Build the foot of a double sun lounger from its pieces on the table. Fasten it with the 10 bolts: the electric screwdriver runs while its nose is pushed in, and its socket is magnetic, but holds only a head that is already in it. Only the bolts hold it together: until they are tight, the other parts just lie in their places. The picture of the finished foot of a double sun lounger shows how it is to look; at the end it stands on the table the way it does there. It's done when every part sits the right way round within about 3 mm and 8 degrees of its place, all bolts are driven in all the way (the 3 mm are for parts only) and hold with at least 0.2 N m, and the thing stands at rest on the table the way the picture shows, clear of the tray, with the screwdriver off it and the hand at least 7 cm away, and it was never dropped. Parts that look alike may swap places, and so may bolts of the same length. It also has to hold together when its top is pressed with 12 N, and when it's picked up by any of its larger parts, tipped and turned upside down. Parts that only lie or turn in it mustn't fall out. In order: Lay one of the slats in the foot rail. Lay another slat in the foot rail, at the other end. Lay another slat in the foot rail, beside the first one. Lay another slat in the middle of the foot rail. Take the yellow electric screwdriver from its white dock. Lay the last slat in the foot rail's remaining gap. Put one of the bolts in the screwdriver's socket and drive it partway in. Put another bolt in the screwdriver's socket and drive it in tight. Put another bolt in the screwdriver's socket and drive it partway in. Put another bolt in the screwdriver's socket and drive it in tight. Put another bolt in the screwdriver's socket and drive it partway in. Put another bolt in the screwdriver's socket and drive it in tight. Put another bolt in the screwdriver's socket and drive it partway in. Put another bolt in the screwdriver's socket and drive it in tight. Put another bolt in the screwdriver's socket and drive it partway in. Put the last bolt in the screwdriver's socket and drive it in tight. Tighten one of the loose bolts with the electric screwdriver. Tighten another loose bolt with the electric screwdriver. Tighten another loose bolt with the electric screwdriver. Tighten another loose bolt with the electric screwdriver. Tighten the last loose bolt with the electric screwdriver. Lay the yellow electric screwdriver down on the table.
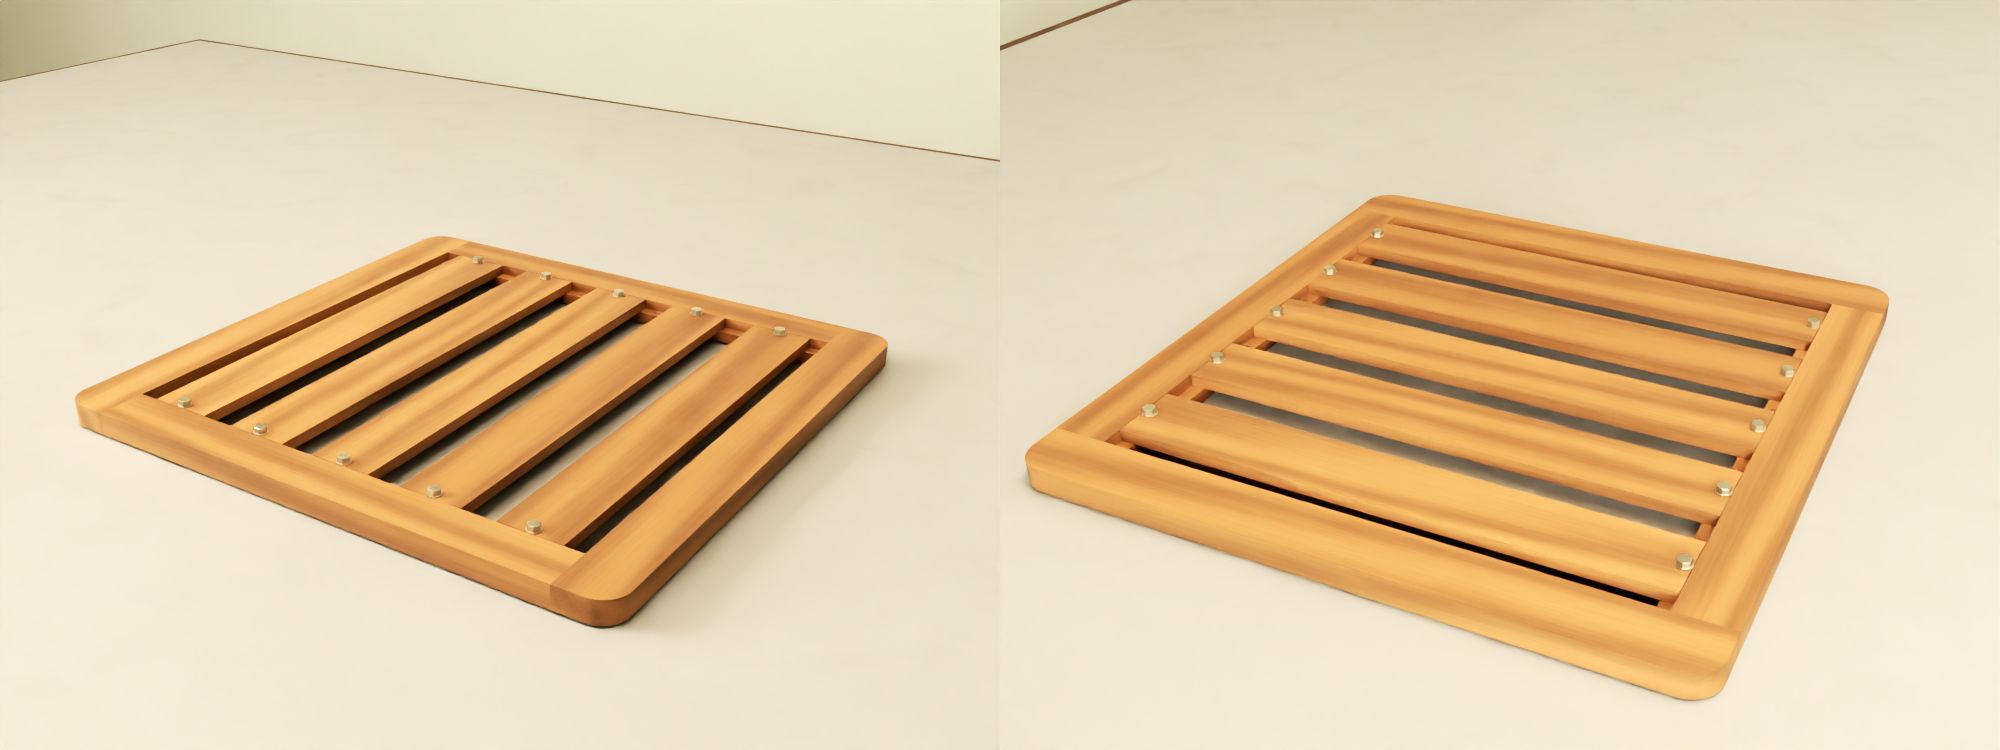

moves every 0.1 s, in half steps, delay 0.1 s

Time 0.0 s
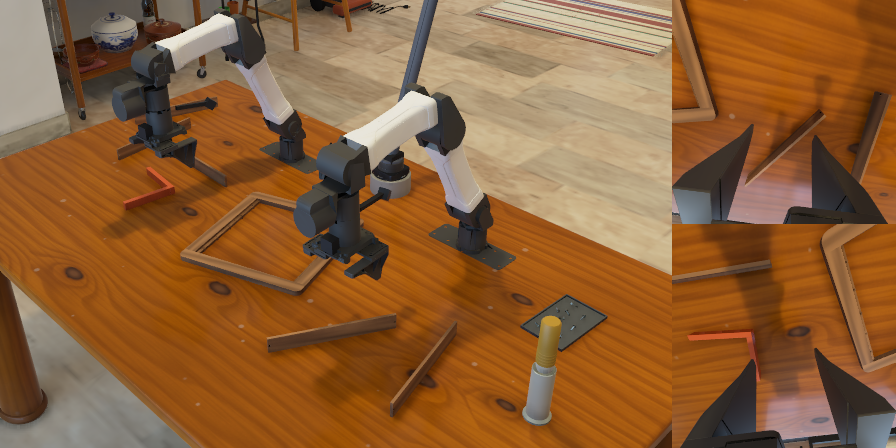C532 R413724684500600499569500428075 L515728576499600500569501428075

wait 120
R495502506497500500500 L500494500
R486506517494500500500 L499482502499500502500
R471514533487500502489 L502472501499506504497
R450520554479500503500 L508468499503514505500
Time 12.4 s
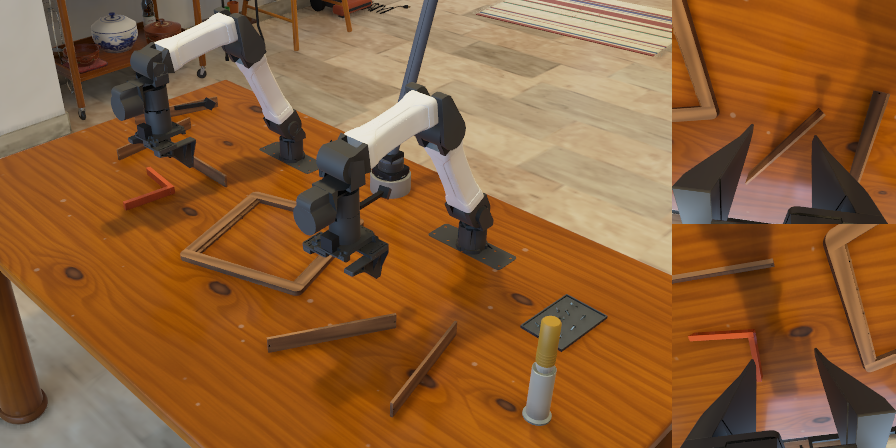C532 R410726687500600496569497427064 L515725576498600499569501427072

R437526575473500506491 L514476502511530509493
R434528588471500512500 L523494504518550513500
R437528596471502515491 L527514505523564520493
R443528599473500519500 L527528508524572524500
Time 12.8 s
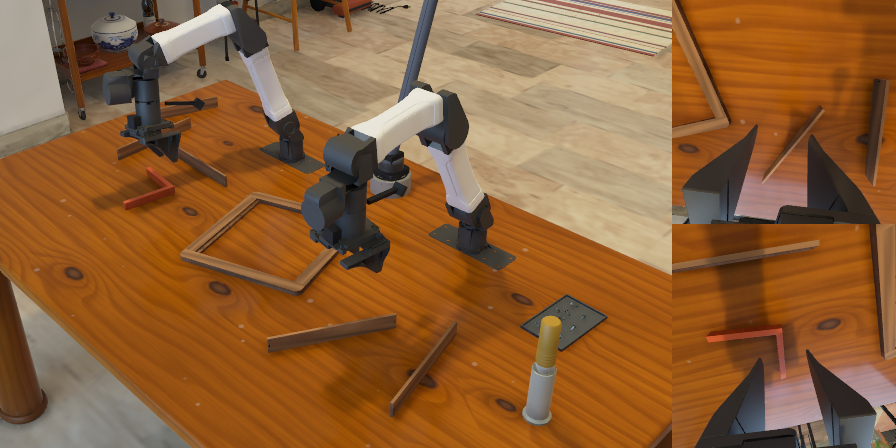C532 R398731703493598479568489428046 L519724577492599510545513412058

R450528600475500523491 L523534507522574530494
R456526605478500528500 L516538503519572536500
R462528610482500532491 L511538502517572541491
R473530610485500535500 L507536504515568547500
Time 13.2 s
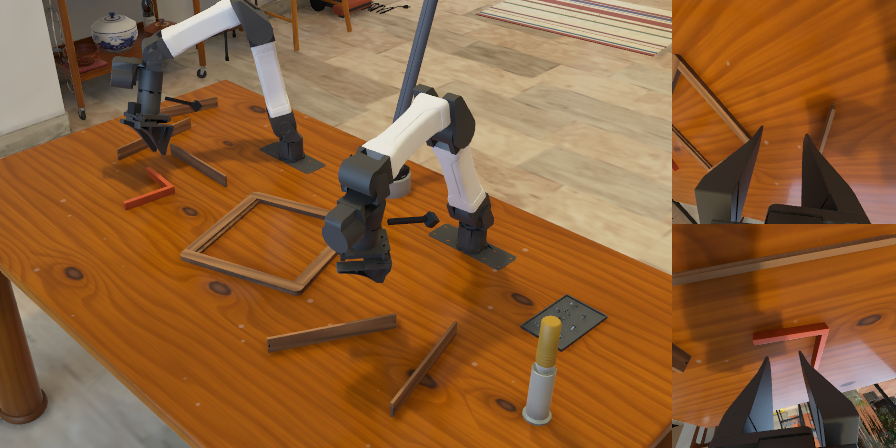C532 R390736722477591466570491429028 L523731577481593530496530405043

R484534597489500530500 L503534505511566552493
R489542573493500523500 L496532507507562556500
R493544547497500516500 L491530508503558561492
R496538523 L485526508500550561500
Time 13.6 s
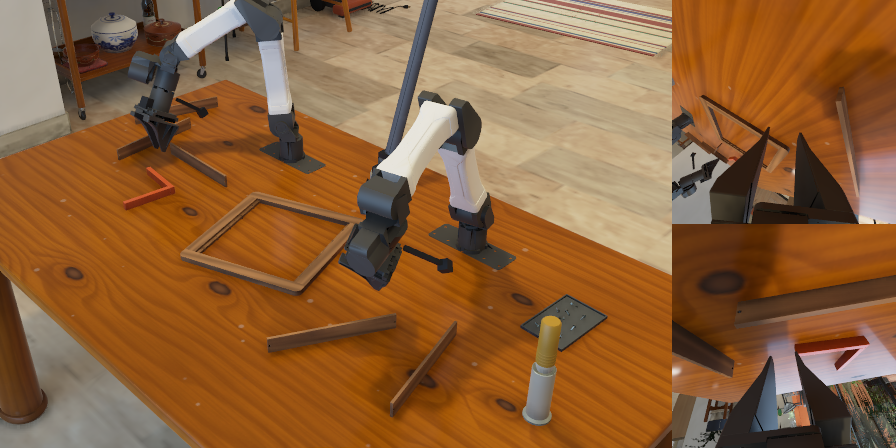C532 R388744737463585462571499429028 L523737579467582547449526418028

R499528507 L483528507498542554500
L488538505496528541500
L492544503496516526500
L493540502498508514500
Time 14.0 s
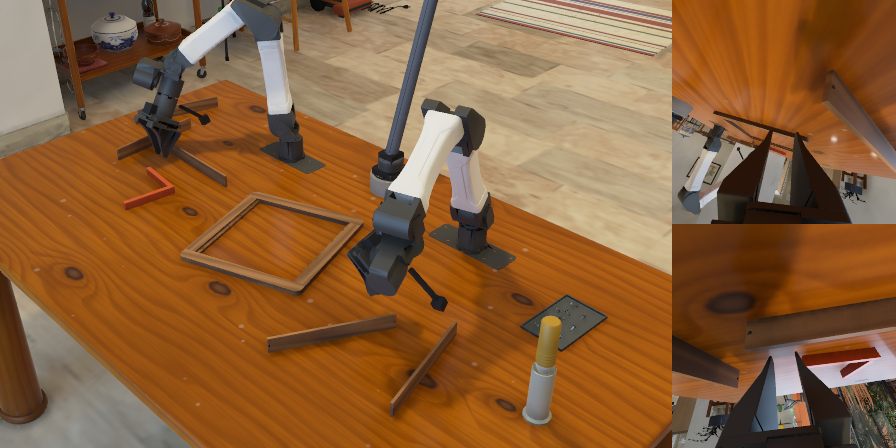C532 R388747738462584462570500429028 L521744580456572553428507431028

L494528500
L497516500
hold
hold
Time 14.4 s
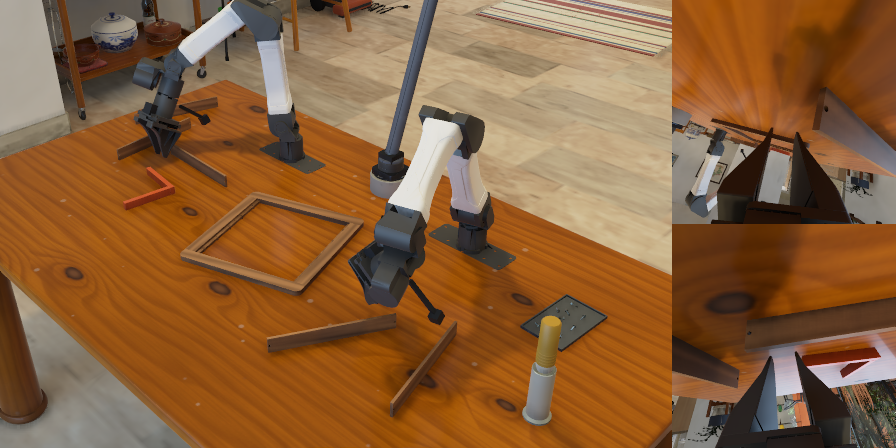C532 R388747738462584462570500429028 L521747580455571554427506432028

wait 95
R497494500 L498494499500500500500
R499482502 L498484499
R503472497503492500500 L501470496499496492500
R511464494510482501500 L504460490499492480500
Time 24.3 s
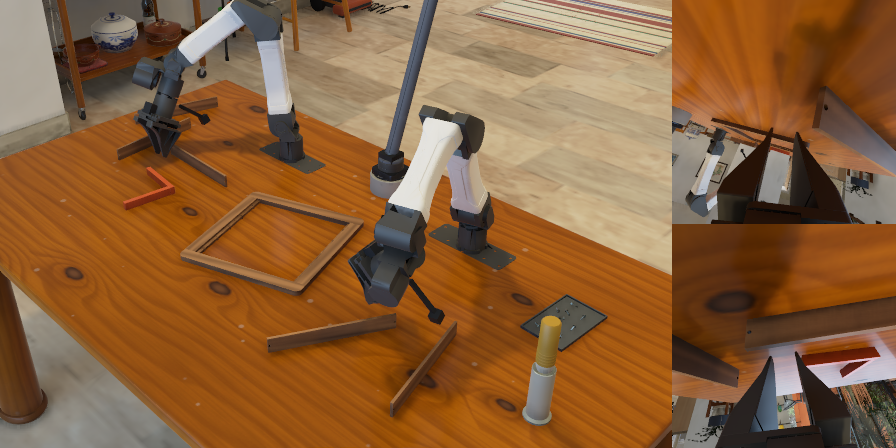C532 R388746739462584462571500429028 L521746580455571554427506432028

R523472488518468500500 L507460480496482465500
R537486482528454498500 L508468470494472452500
R547496480534440498500 L507474464489462445500
R548500481535434499500 L503478460483454443500
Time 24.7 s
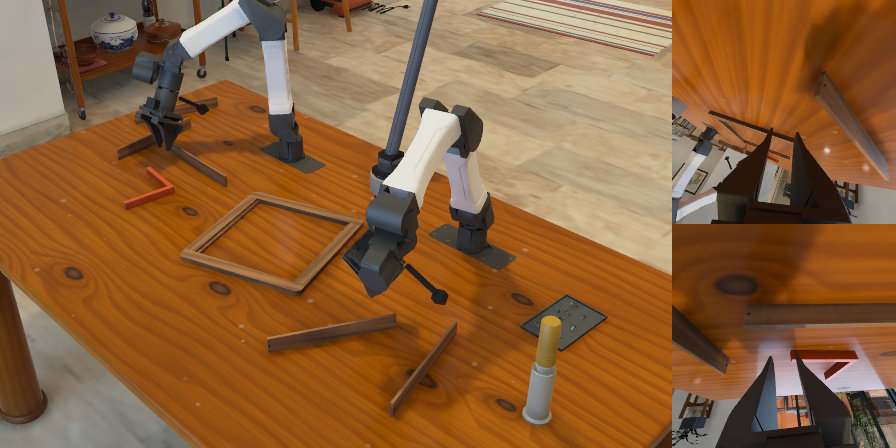C532 R392742736471589466585507448028 L521739575466582546440519422028

R549500484535430499500 L497482458478448446500
R547498485535428499500 L491490455474442451500
R546494487534428498500 L480500456470440458500
R546492487532428496500 L472508457466438465500
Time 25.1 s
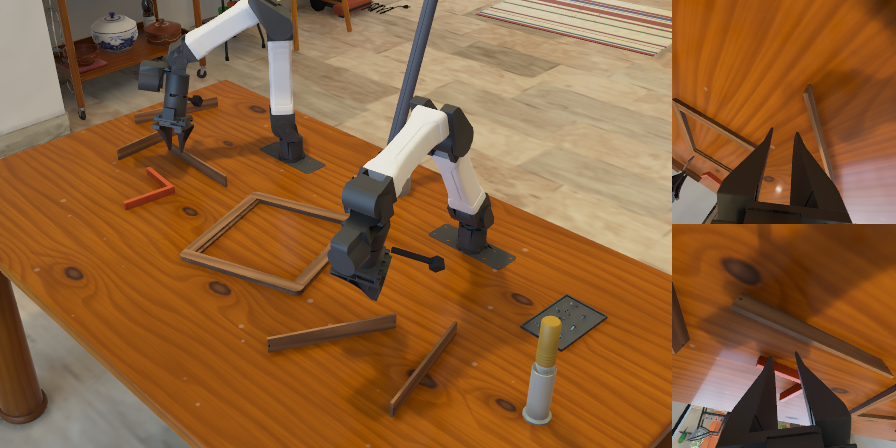C532 R401741733484596477599514492028 L520736568484596525477521405028

R545492488531426495500 L468514461466440475500
R543492490531426495500 L465518467468446482500
R538496490528430495500 L471520475475458489500
R533502492524438494500 L481520486485474492500
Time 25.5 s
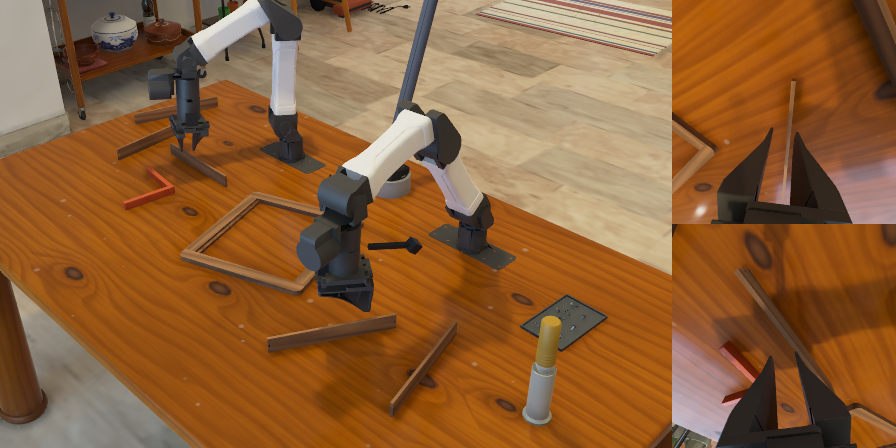C532 R408740730494599489593509535028 L515739562494600503511503401028

R524508494517454496500 L491522495494488498500
R514510496510472498500 L497524497
R506510500506486500500 L500530500
L503534497
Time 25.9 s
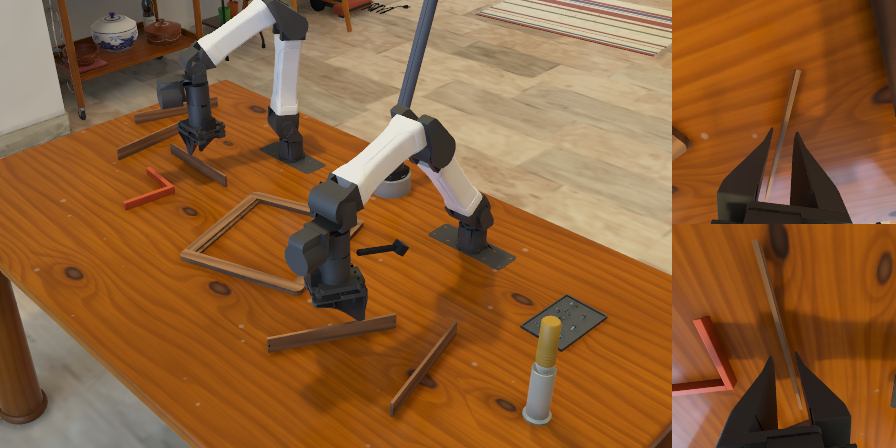C532 R413741729498600500578501563028 L513742560496600496523497403028

L504530493
L505520486498500499489
L507512480
L511506475
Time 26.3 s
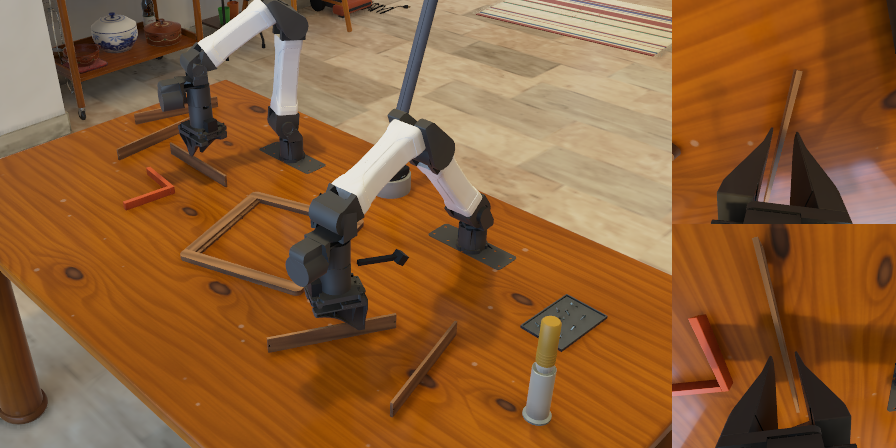C532 R413742729499600501577501564028 L513747559497600496523497403026

L510502477
L507502482498500499509
L504504490
L501510496501500498524
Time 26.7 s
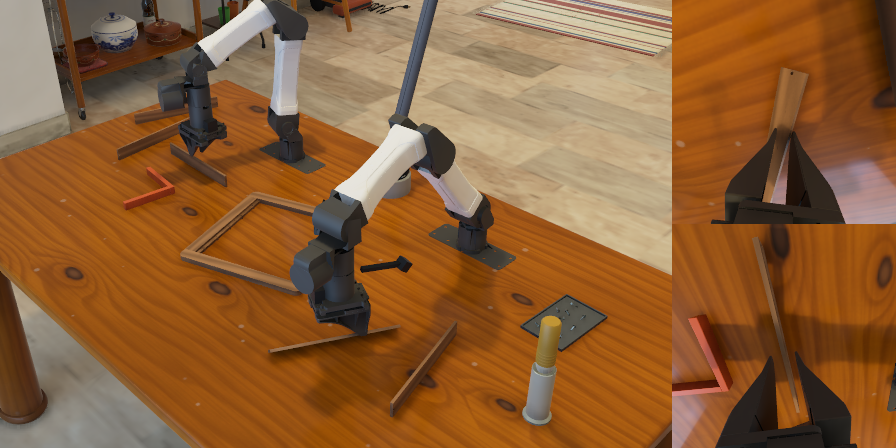C532 R413742729499600501577501564028 L515748555497600495524496403026

L500514500
L500518503
L499520502
L499522502
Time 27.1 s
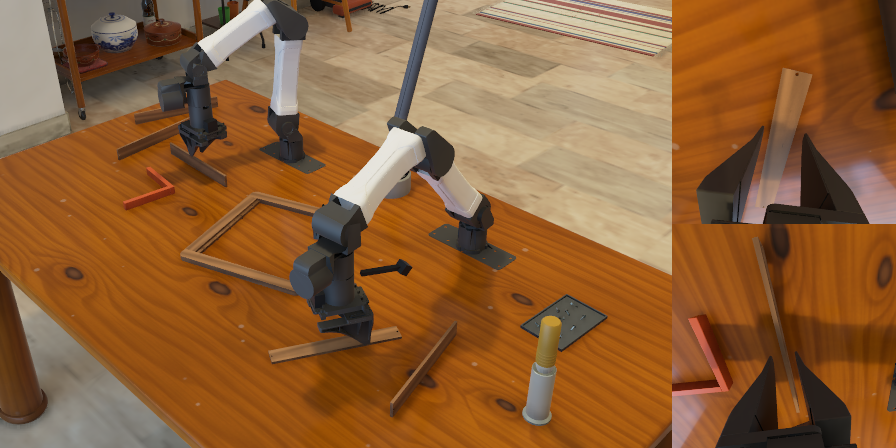C532 R413742729499600501577501564028 L515751555497600496523496403050

L498518499
L500510500500500500486
hold
L500502500500500500464
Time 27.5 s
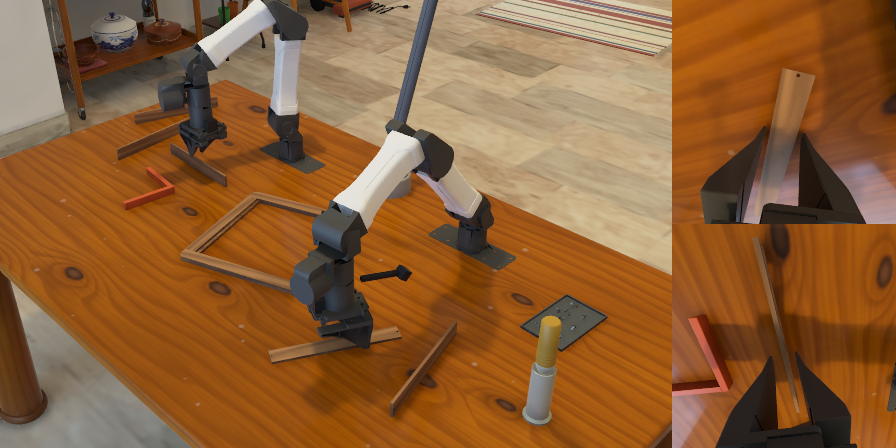C532 R413742729499600501577501564028 L515753555497600496523496403036

L498502499
hold
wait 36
R500504500 L498498499
R501514496500500500500 L497486500499502502500
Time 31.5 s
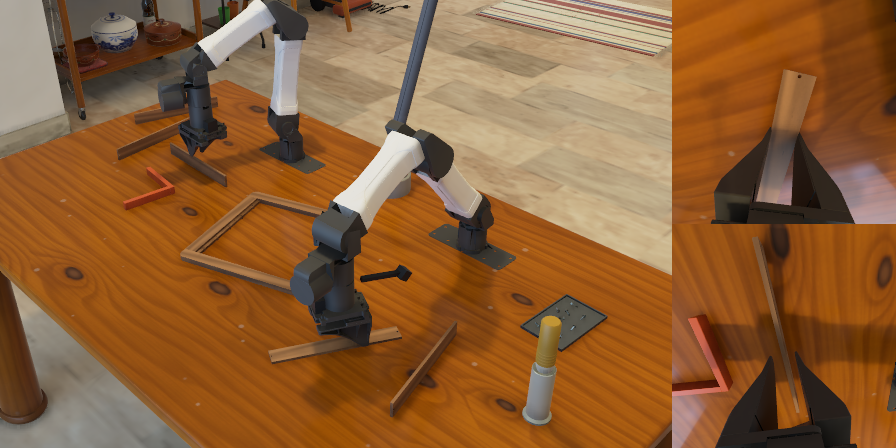C532 R413742729499600501577501564028 L515753555497600496523497403031

R502526494498500499500 L497472500
R500532497 L496454502
R497530497 L488444505499504502500
R492522491499500502500 L470446516502510501500
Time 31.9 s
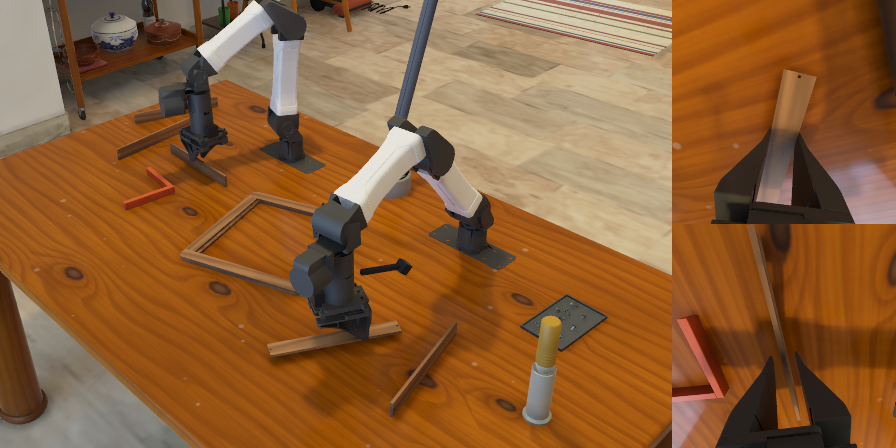C532 R413747728499600500576501564028 L514746556497600495522496403031

R486514485499500502489 L447456531502518501500
R482508481 L421472551499528502500
R482504481 L408486566499532502500
R483502486 L403494580499536502500
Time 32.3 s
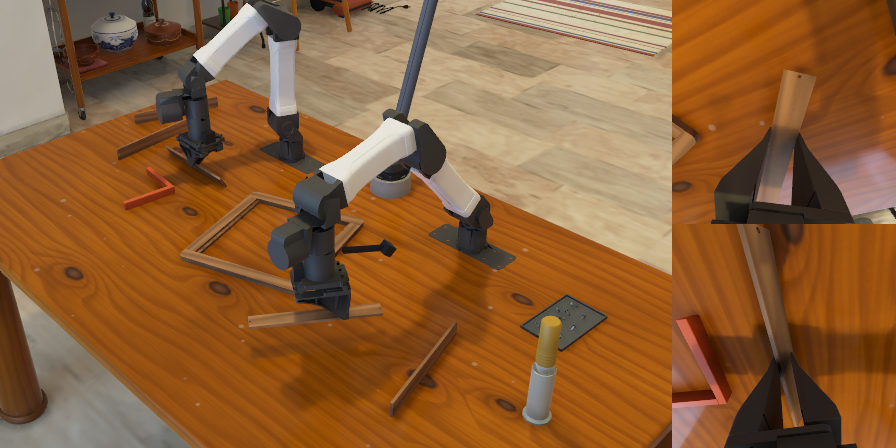C532 R410749726499600500576501565017 L500740564494600495508496400031

R491502492500502500509 L408496587500536500500
R498506496 L410498594500536500500
R503512500500500500524 L415500598500536500500
R503516503 L423500600499536502500
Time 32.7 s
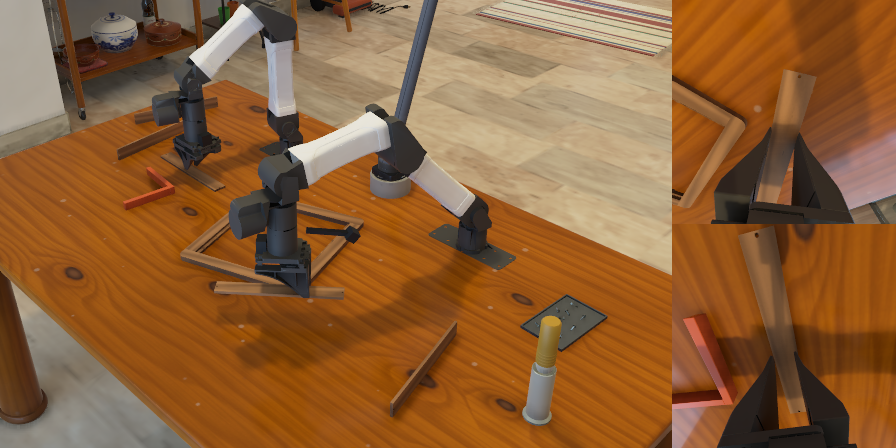C532 R410750725499600500576501564048 L483740581492600496485495401031

R503518503 L429500605499536502500
R502518501 L435500608500534500500
R500516500 L441502608500534500500
R500510500 L448506606500532500500
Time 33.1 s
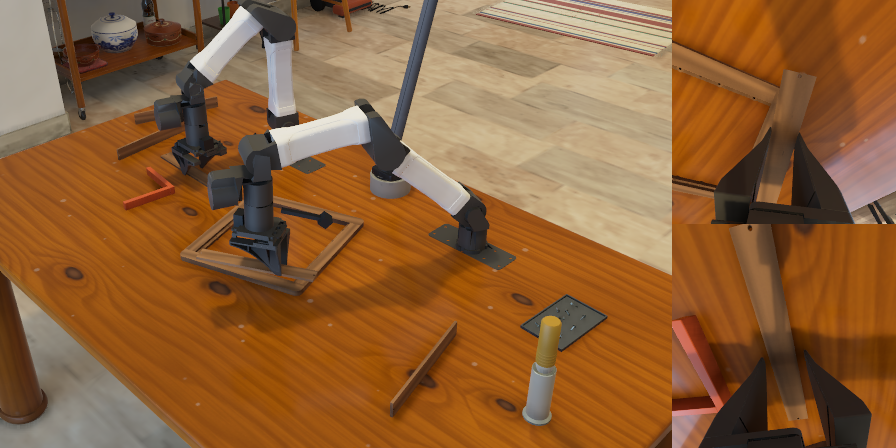C532 R410753725499600500576501564050 L470740601490599498464495407031

R500506500500500500486 L460514592500528500500
L473530567500520497500
R500504500500500500461 L487538542501512496500
L493536520501506496500
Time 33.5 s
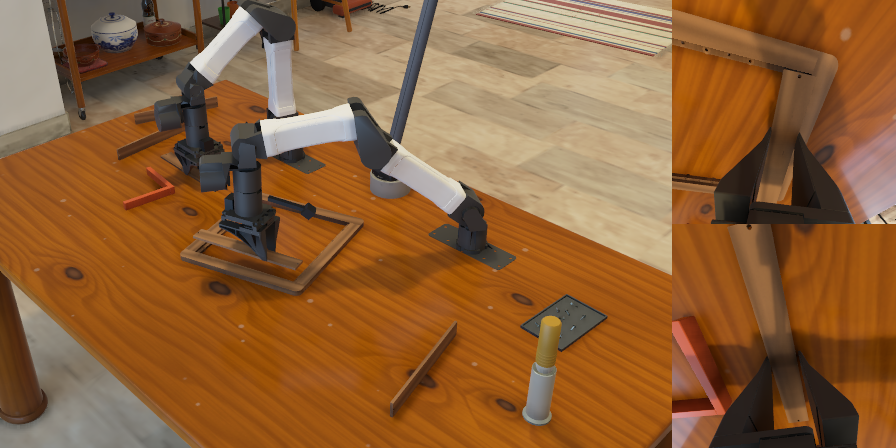C532 R410753725498600500577501564031 L464744614491600500452495413031

L498526509501504496500
hold
L498506499
hold
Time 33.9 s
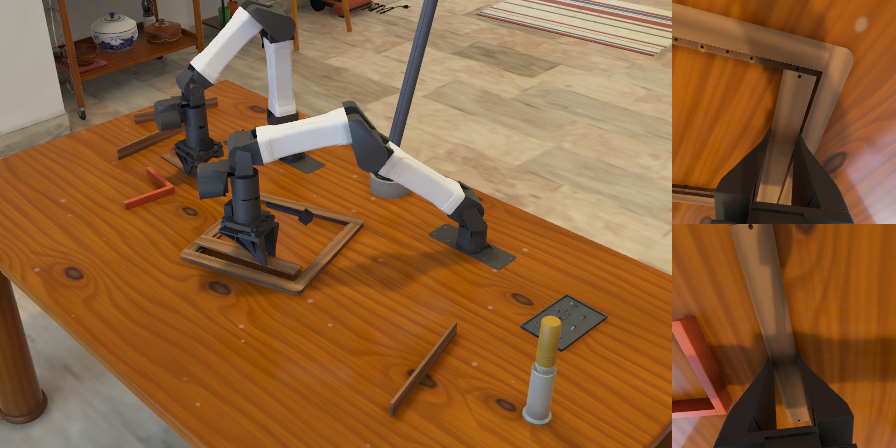C532 R410753725498600500577501564031 L464747615493600500450497413031

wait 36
L498504499502500501500
L498506499
L500512500502500504500
L503512500502500504500
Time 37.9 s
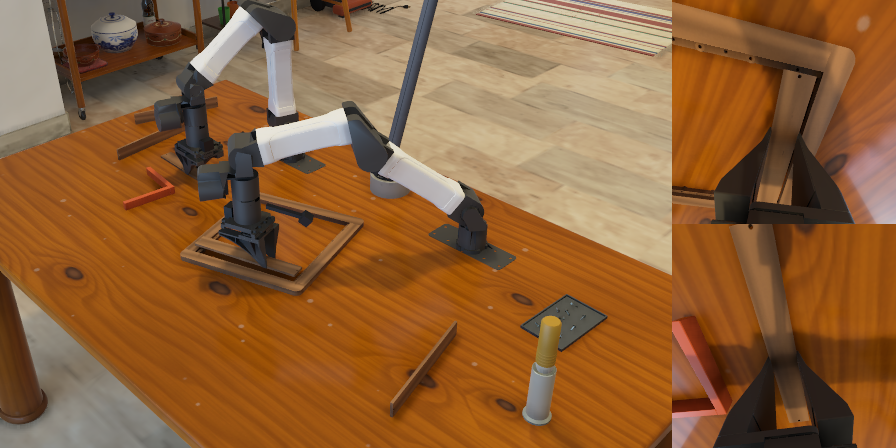C532 R410753725498600500577501564031 L465748615492600501451497413031

L505508497
L507502495
L507502495500500500500
L504504498498500499500
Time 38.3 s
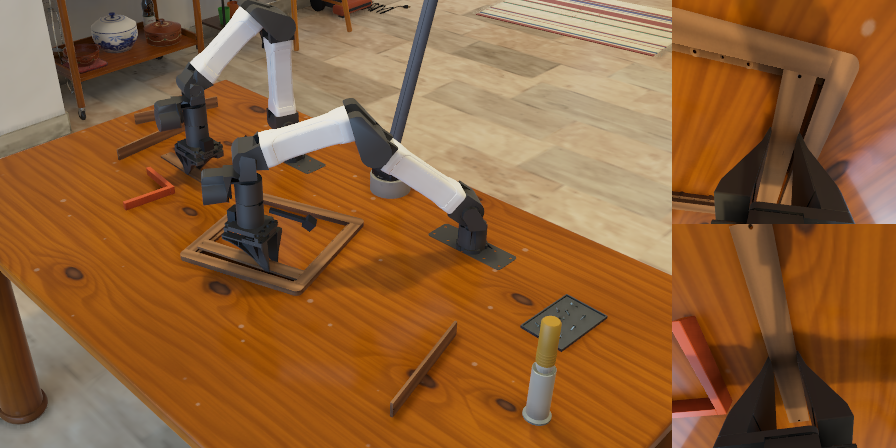C532 R410753725498600500577501564031 L466750615492600501451497413031

L504506501498500496500
L504506501498500496500
L503508500498500496500
L503506500498500496500
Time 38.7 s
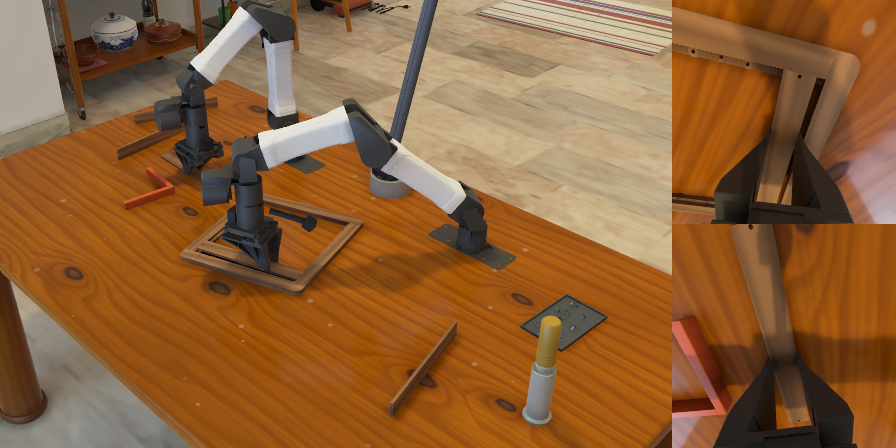C532 R410753725498600500577501564031 L466751615493600500451497413031

hold
hold
hold
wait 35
L501504498498498499514
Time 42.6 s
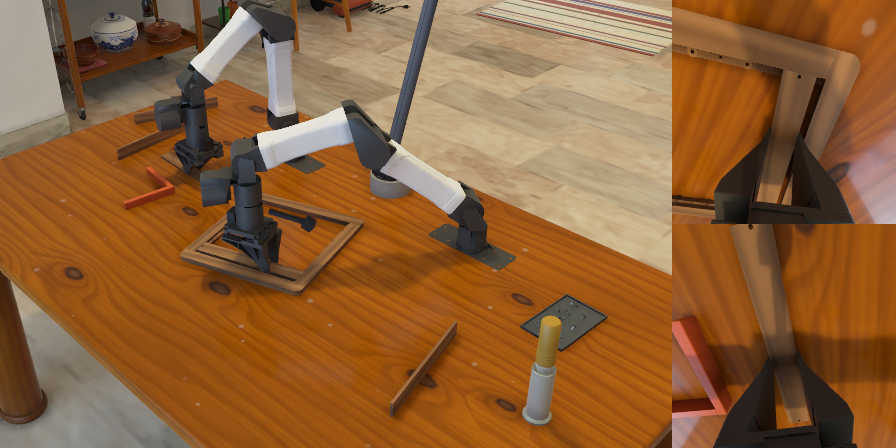C532 R410753725498600500577501564031 L466751615493600500451497413031

L501504498498498499512
hold
L497504495498500499500
hold
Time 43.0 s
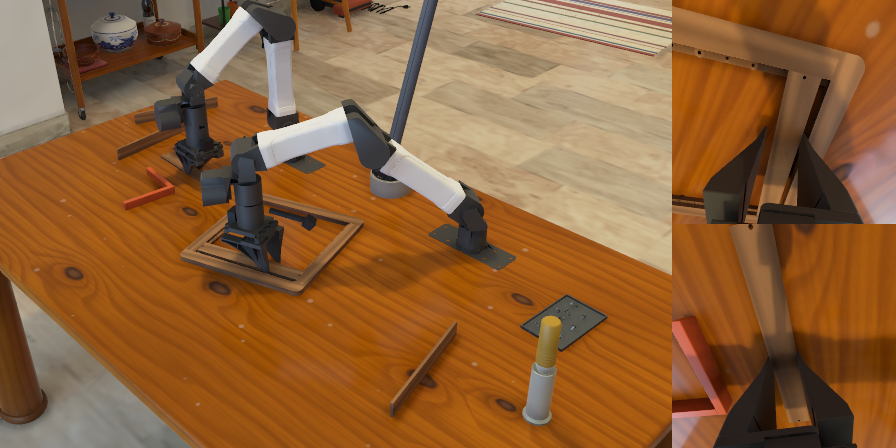C532 R410753725498600500577501564031 L466751615494600501451498413043

R500498500 L497500495
R500486500 L497492495
R501468496 L497474492497500503500
R501452493 L499456486499500504496
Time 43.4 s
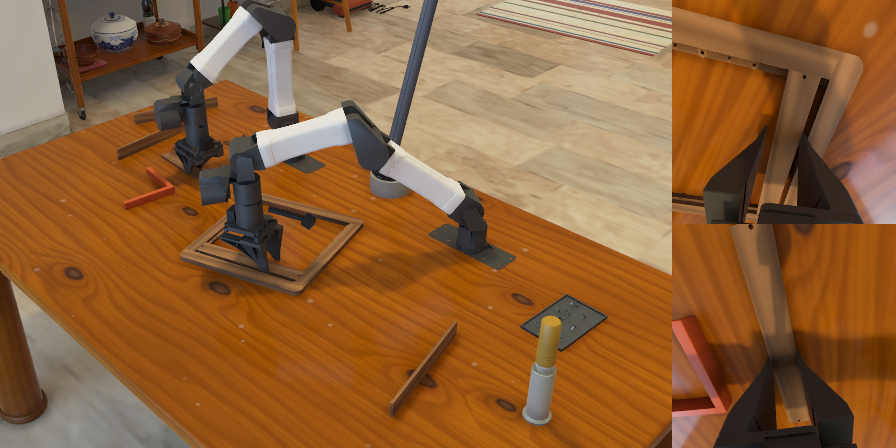C532 R410752725499600500577501564031 L466749615495600501451498413043

R504450477497498500500 L512450468503498505500
R508454457498496499500 L525452447508496507500
R518466428498492499500 L542468425512494508500
R528478405498490499500 L552484410516492509500
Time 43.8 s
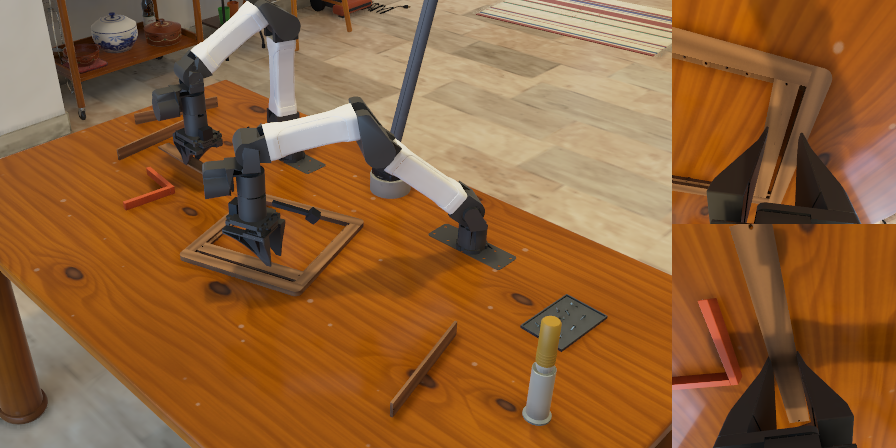C532 R411742718499600499575501567031 L470741606490599504454499411039

R541486392498488499500 L563492404519490509500
R553488390498486499500 L569492403521488510496
R567490396498486499500 L578492404521486513500
R577494403500488497500 L586494410518486516500
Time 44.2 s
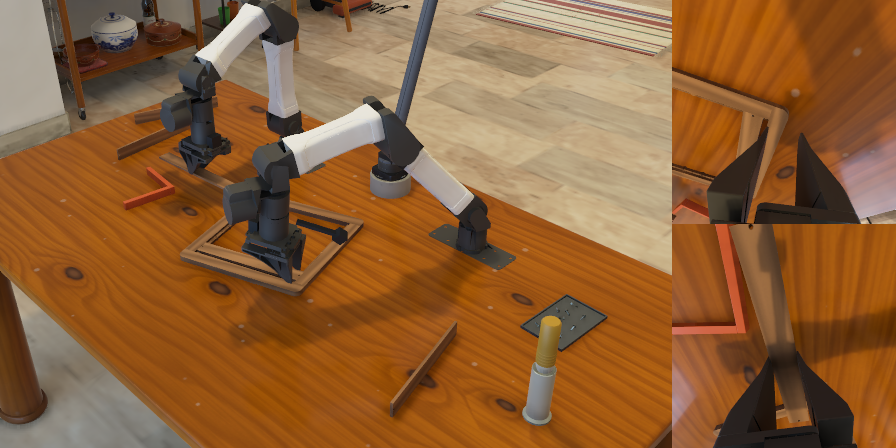C532 R420740697499600498568502573031 L483740587484598515461508408039

R585496409500488497500 L592496419518486519506
R588496412500488497500 L597498425516486522490
R594496420500488497500 L602496432513484525500
R604500429500488497500 L604494439512484526497
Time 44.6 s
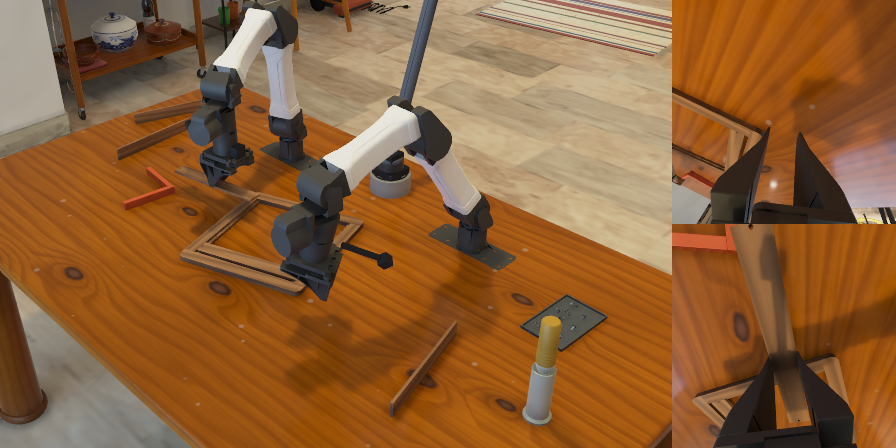C532 R436739680501600497562502578031 L501739572470593523468513406029

R612500438500488497500 L604494448509482529500
R617496445500488497500 L605496456506480532496
R617496454503488497500 L608498467502478534500
R616496461503488497500 L610500477498478536500
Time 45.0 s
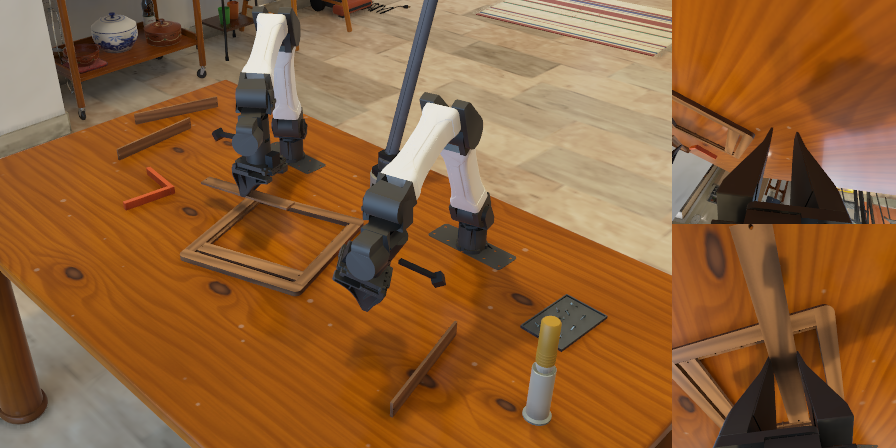C532 R454739670502600496557502582031 L519739564453586523477513404028

R614502472501490498500 L605502486494478534500
R611508483500490497500 L590502494492480533500
R593522491 L568514498492484525500
R566536494501496498500 L545530500493488518500
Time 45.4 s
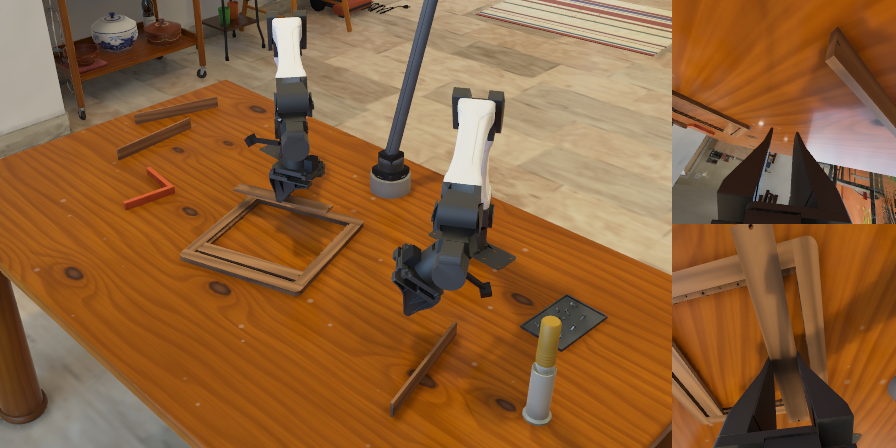C532 R477740665504600497550501587031 L540740562433573511489506401028

R538540496 L524538500496492510500
R520536499 L511534499
R508522499 L503524500
hold
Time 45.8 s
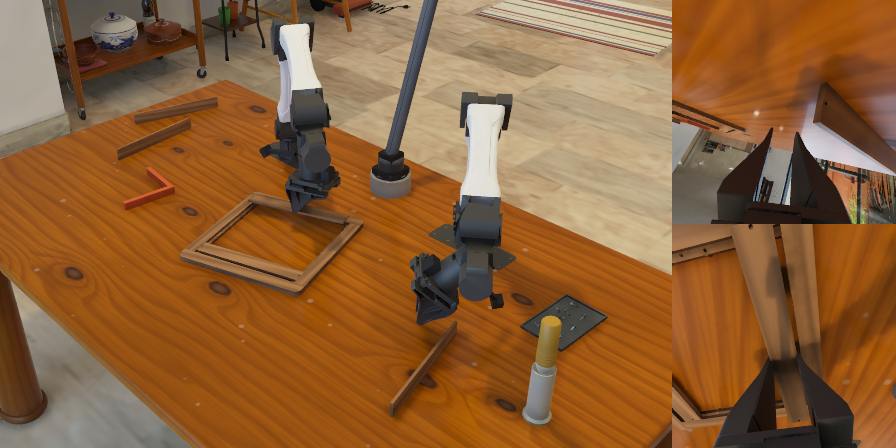C532 R482746664504600497549500587031 L543746562430571508493504400028

R500504500500500500500
hold
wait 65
R500502497 L498494499
R498504496 L498482499
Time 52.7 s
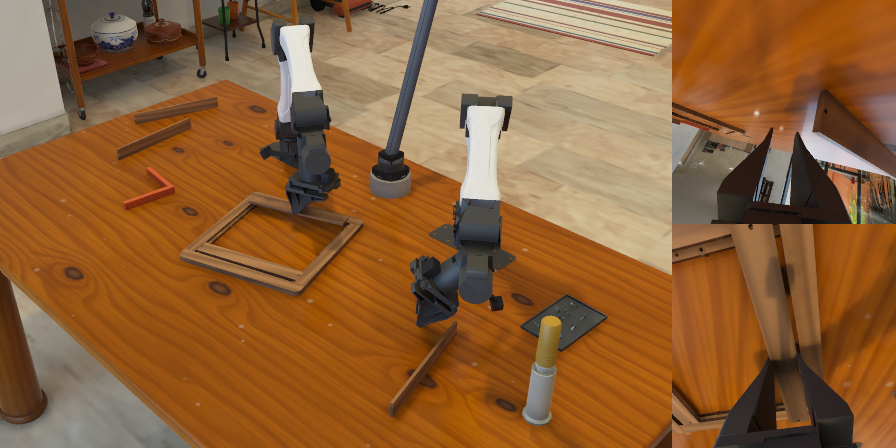C532 R482747664504600498549500587031 L543747562430571508493504400028

R498506493499500502500 L501472496503498497500
R497506492 L505466488509490487500
R498506493 L513472479518478473500
R501510496498498499500 L519482466526466461500
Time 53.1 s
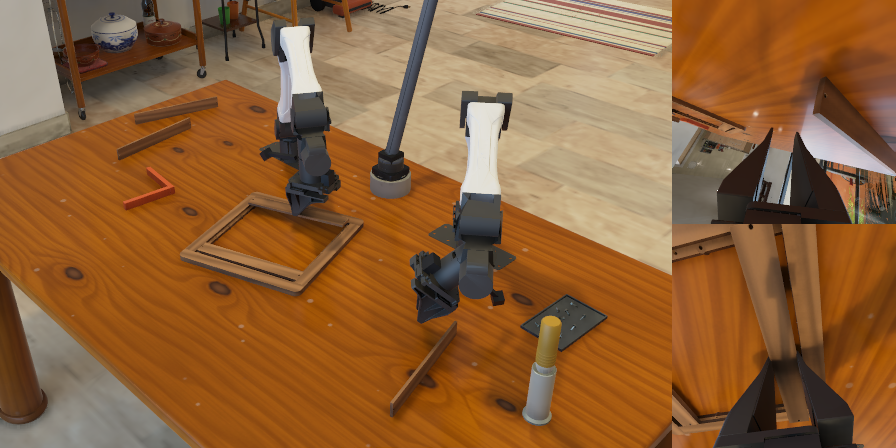C532 R482748664504600497550500587031 L544742560433574508497508400028

R500510497 L521492457529456454500
R497510500 L519496450528448450500
R493508502 L516496448523442446500
R492508503 L512492450518440446500
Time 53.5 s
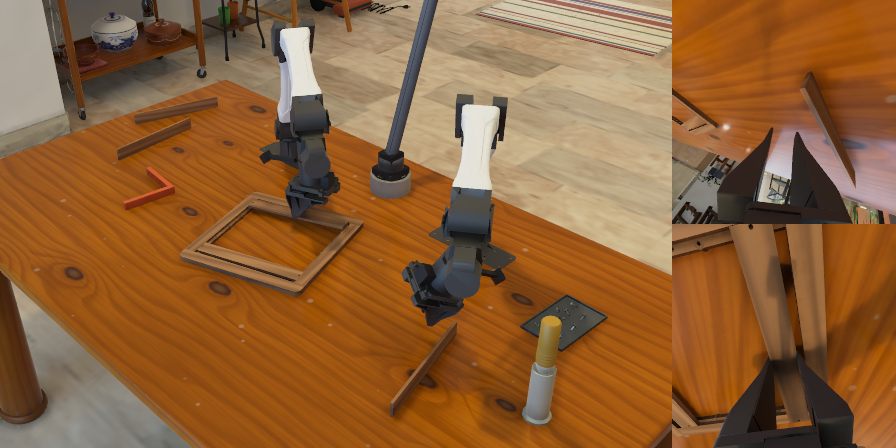C532 R482749663504600497549501587031 L546740553452587506525520405028

R492508503499500502500 L508492451511440451500
R495508503500500503500 L504492450505440454500
R496508505502500504500 L500498455500444460500
R496508505503500505500 L497504463496452465500
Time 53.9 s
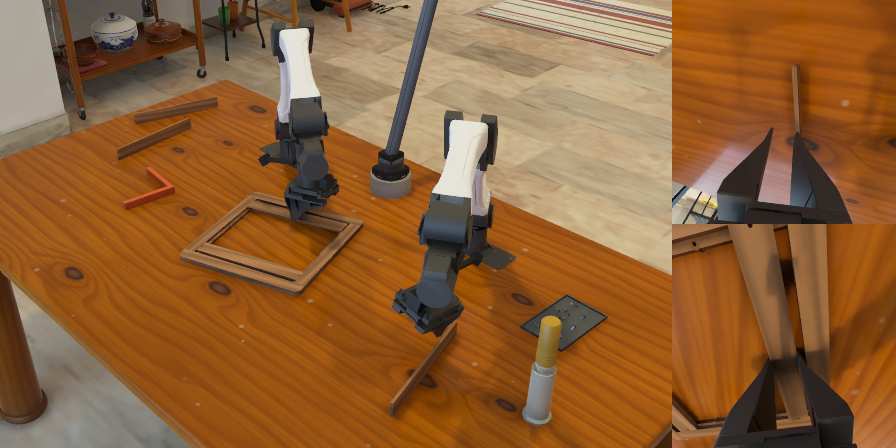C532 R481750663505600496549501587031 L548739542484599499568510427028

R496508505 L497512476495464475500
R496506505503500505500 L498518485496478486500
R496508505 L498520493
L500522497500496497500
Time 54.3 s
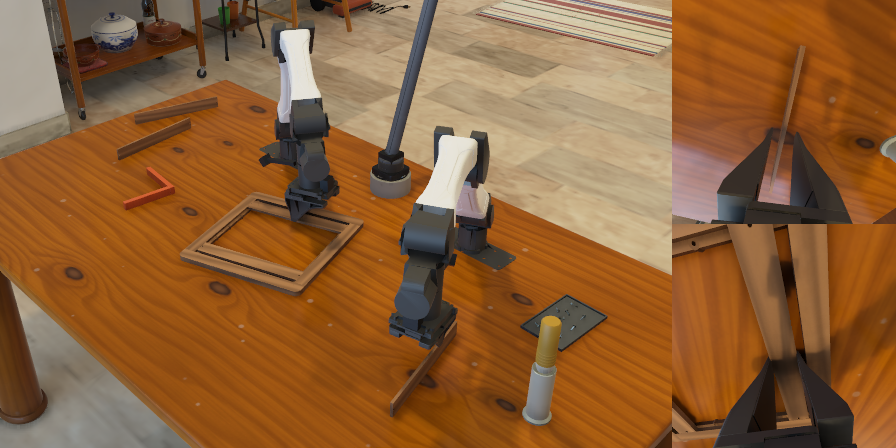C532 R481751663503600496549501587031 L547741537498600494582498442028

L502528501
L500534503
L497532503
L492522503
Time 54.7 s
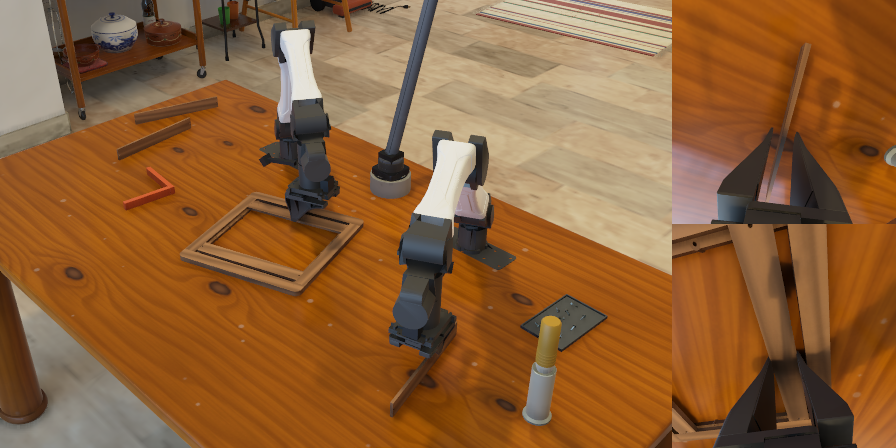C532 R481751664503600496549502587031 L547746538499600494582497444028

L486512507500500500489
L480504511
L480500511
L486500507
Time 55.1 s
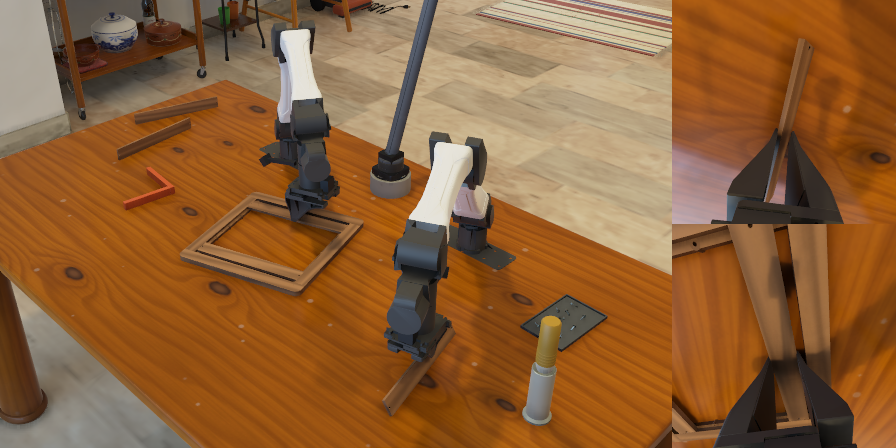C532 R481751664503600496549502587031 L544748539499600495582498443017

L493502502497500500509
L498506499
L503512497499500502529
L504514498
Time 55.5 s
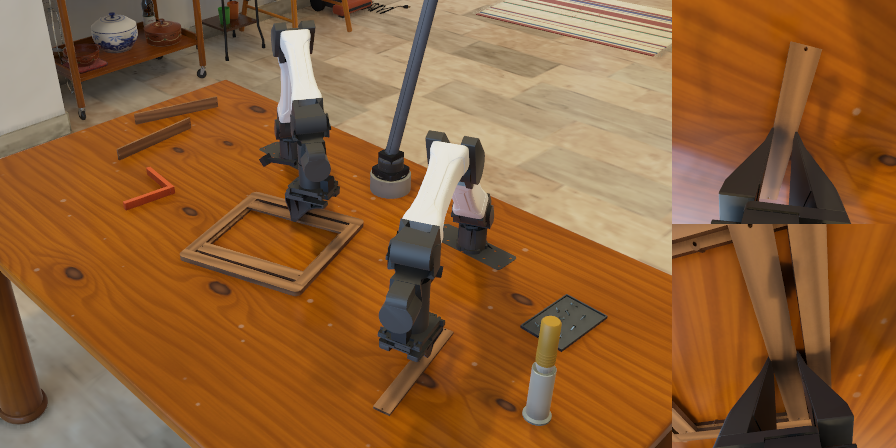C532 R481751664503600496549502587031 L543749540499600494582497443026

L504518498500500500500
L503520497
L501518496
L501512498
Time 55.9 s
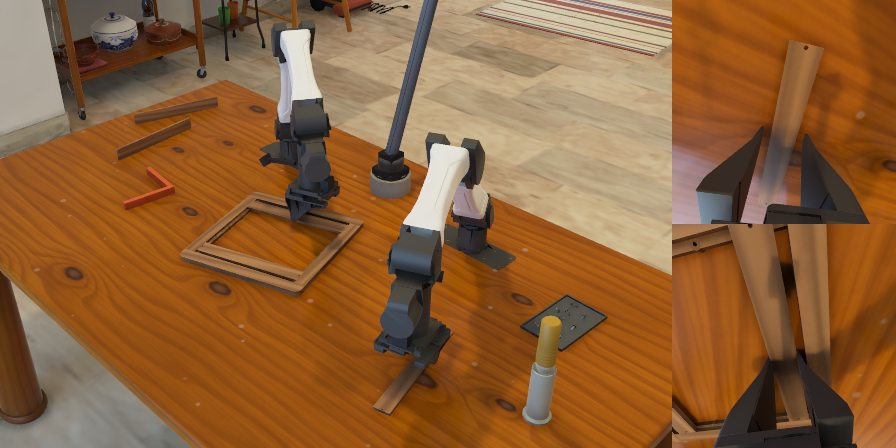C532 R481751664503600496549502587031 L543752540499600494582498443050

L500506500498500499486
hold
hold
hold
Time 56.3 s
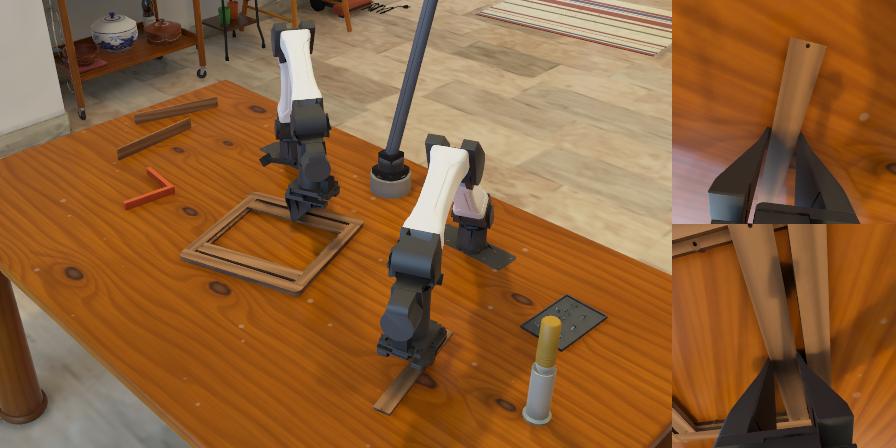C532 R481751664503600497549502587031 L543753540499600494583497444037

L504504498500500500463
hold
L501504498
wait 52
R495506506
L500502500500502497500
R495506506503502503515
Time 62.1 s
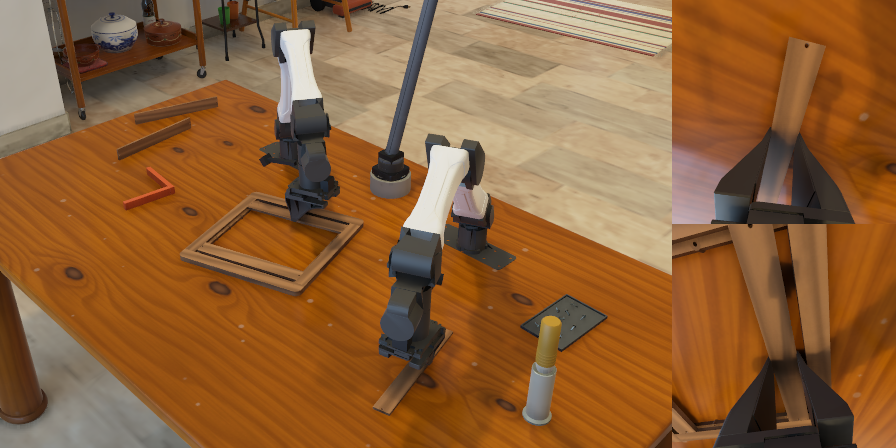C532 R481751664503600496549502587031 L543753540499600494582497443031

R495506506503502503512
hold
R501504511506500500500
R499500510 L503496497
R499492510 L503486497
